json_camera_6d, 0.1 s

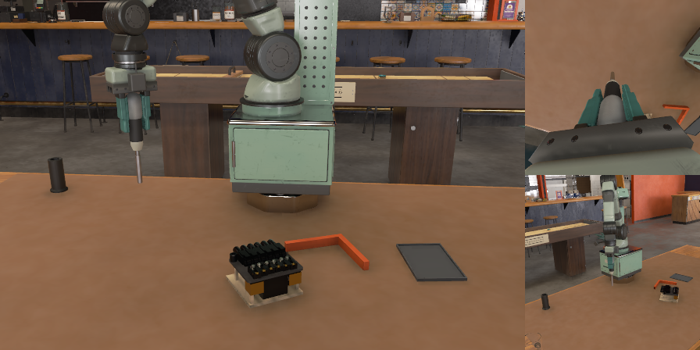R -275 -109 1105, 0 95 32, 85 -17 50, 35. Camera 502, 0 -95 -32
{"arm": {"position": [-0.275, -0.109, 1.105], "rotation": [-0.532, -0.269, 0.803, 0.847, -0.171, 0.504], "gripper": 0.035}}

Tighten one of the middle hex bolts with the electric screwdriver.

{"arm": {"position": [-0.233, -0.097, 1.068], "rotation": [-0.532, -0.266, 0.804, 0.847, -0.173, 0.503], "gripper": 0.000}}
